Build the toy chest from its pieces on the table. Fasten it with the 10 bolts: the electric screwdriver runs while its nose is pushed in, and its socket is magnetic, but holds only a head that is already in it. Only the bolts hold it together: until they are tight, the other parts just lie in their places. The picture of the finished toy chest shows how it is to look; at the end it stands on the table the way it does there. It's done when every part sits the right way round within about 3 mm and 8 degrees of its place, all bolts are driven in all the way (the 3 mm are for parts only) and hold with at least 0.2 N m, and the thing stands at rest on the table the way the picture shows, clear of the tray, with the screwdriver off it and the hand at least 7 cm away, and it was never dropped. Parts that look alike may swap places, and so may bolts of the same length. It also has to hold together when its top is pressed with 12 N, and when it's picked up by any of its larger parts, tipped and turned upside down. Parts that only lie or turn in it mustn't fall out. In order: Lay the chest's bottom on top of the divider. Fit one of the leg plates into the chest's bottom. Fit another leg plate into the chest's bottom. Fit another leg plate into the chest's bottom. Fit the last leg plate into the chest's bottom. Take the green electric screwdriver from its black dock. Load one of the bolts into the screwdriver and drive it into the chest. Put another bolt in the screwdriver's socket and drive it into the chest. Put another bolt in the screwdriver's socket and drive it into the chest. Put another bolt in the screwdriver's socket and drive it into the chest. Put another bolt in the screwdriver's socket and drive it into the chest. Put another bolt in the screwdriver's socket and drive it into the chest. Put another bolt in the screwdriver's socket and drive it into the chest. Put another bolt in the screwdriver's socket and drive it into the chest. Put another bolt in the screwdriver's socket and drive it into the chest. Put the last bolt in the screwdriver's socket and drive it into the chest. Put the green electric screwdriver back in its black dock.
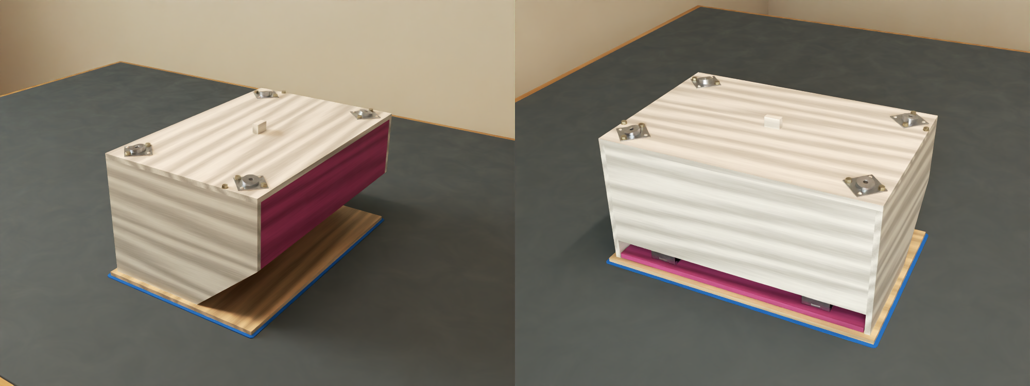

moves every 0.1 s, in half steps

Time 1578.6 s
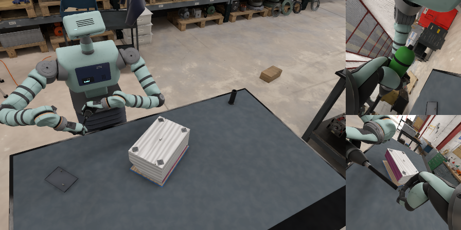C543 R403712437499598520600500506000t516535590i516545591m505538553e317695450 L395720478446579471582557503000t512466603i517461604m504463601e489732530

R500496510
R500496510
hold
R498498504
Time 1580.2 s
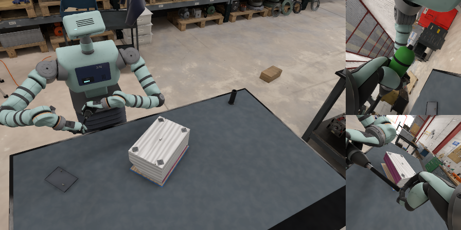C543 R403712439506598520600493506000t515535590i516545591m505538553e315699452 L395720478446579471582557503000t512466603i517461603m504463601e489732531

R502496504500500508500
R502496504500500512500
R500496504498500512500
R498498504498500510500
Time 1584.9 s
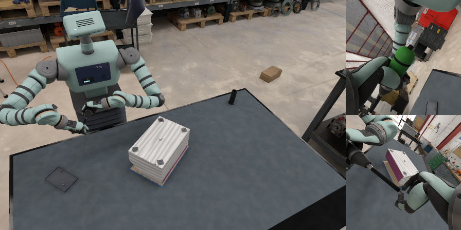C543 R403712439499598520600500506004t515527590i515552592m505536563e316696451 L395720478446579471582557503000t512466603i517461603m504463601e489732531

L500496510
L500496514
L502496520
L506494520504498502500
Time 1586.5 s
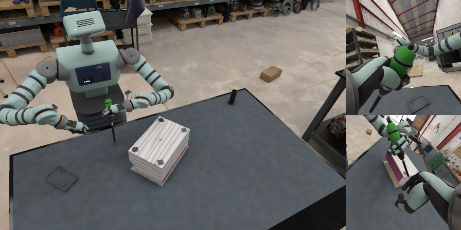C543 R403711439499598520600500506004t515527590i515552592m505536563e316696451 L425707466420560498540555574000t512466603i517461603m504463601e504724541

L559472467539478523500
L557472469541478523500
L557472469541478523500t506481492
L557472469539478523500
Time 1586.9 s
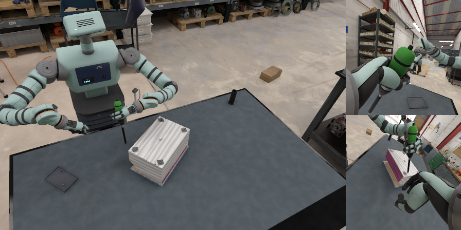C543 R403712439499598520600500506004t515527590i515552592m505536563e316696451 L438701458410544501517534593000t512466603i517461603m504463601e509717543

L557474469538478521500
L553480471538478519500
L547488473534480519500
L538502477526484515500
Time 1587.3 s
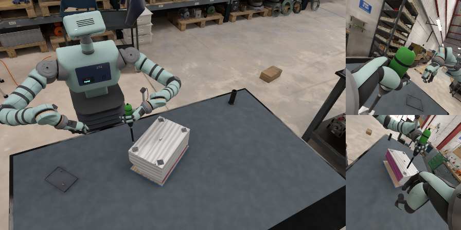C543 R403712439499598520600500506004t515527590i515552592m505536563e316696451 L449697451405531498501510600000t512466603i517461603m504463601e513709543

L528512483520488512500
L516518490514492506500
L506522498508496502500
L500518502
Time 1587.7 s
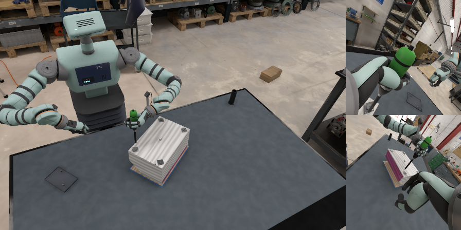C543 R403712439499598520600500506004t515527590i515552592m505536563e316696451 L454701447403523494493494600000t512466603i517461603m504463601e513709544

L498510502
hold
hold
L500496502
hold
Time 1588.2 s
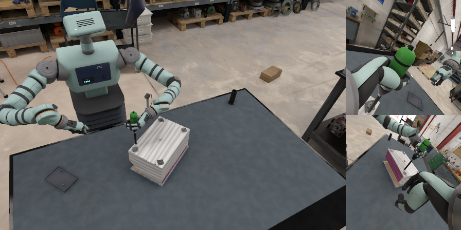C543 R403712439499598520600500506004t515527590i515552592m505536563e316696451 L455703447403523494493494600000t512466603i517461603m504463601e513710544

hold
hold
hold
hold
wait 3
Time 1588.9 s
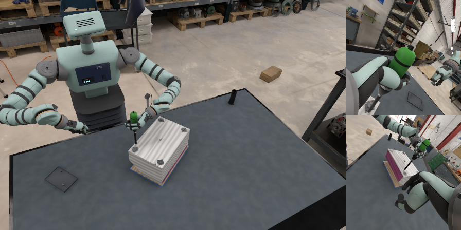C543 R403712439499598520600500506004t515527590i515552592m505536563e316696451 L454703447403523494493495600000t512466603i517461603m504463601e513710544

hold
hold
hold
hold
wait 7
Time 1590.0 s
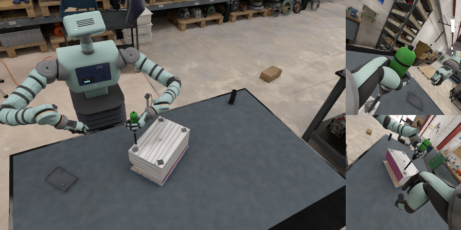C543 R403712439499598520600500506004t515527590i515552592m505536563e316696451 L454703447403523494493495600000t512466603i517461603m504463601e513710544

hold
hold
hold
hold
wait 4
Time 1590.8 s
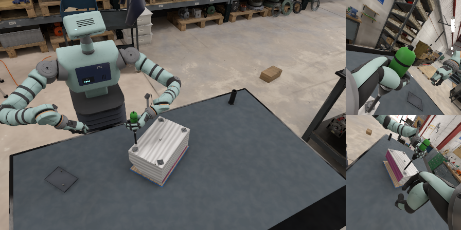C543 R403712439499598520600500506004t515527590i515552592m505536563e316696451 L454703447403523494493495600000t512466603i517461603m504463601e513710544

hold
hold
hold
hold
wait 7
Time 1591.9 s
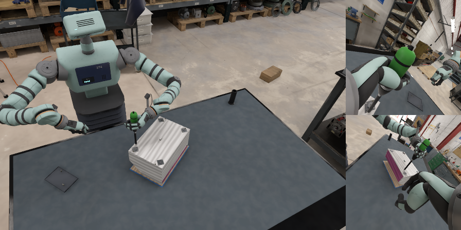C543 R403712439499598520600500506004t515527590i515552592m505536563e316696451 L454703447403523494493495600000t512466603i517461603m504463601e513710544

hold
hold
hold
hold
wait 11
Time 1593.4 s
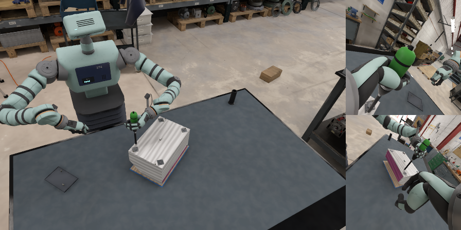C543 R403712439499598520600500506004t515527590i515552592m505536563e316696451 L454703447403523494493495600000t512466603i517461603m504463601e513710544

hold
hold
hold
hold
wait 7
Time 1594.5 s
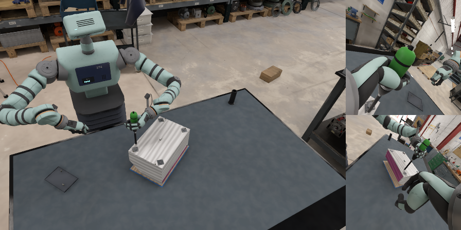C543 R403712439499598520600500506004t515527590i515552592m505536563e316696451 L454703447403523494493495600000t512466603i517461603m504463601e513710544

hold
hold
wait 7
L500496500
L502496498
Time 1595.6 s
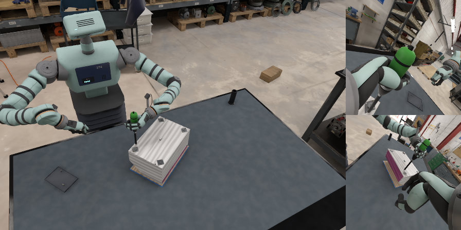C543 R403711439499598520600500506004t515527590i515552592m505536563e316696451 L455703447403523494493495600000t512466603i517461603m504463601e513711544

L504498496
L504500494
L502500498500498500500
L500500502
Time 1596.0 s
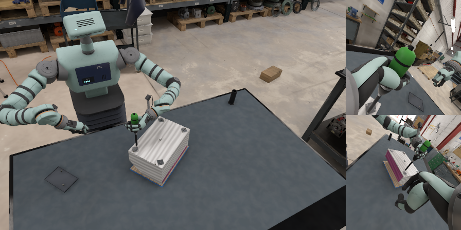C543 R403712439499598520600500506004t515527590i515552592m505536563e316696451 L455704445403523494492494600000t512466603i517461603m504463601e512711543

hold
hold
L498496502
hold
hold
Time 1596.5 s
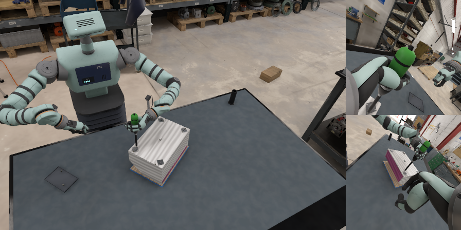C543 R403712439499598520600500506004t515527590i515552592m505536563e316696451 L455704445403523493492494600000t512466603i517461603m504463601e512711543

hold
hold
hold
hold
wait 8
